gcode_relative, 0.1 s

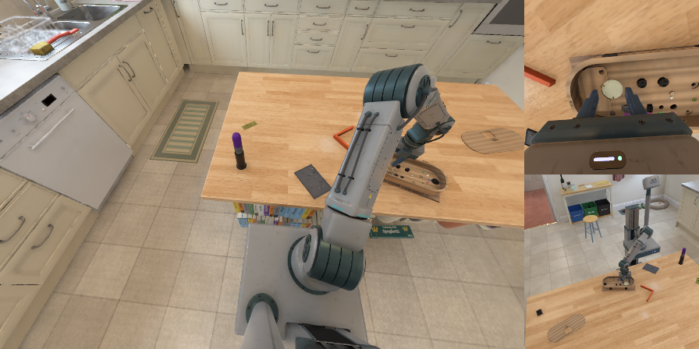R 495 -353 48, 3 8 -100, -38 -92 -9, 49. Base. Head 5 58. Camera -8 156 667, 53 5 -85, 9 -100 0

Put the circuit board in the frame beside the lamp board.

G91 G1 X3.2 Y8.7 Z14.6 A0.0 B0.0 C2.5 S48.9
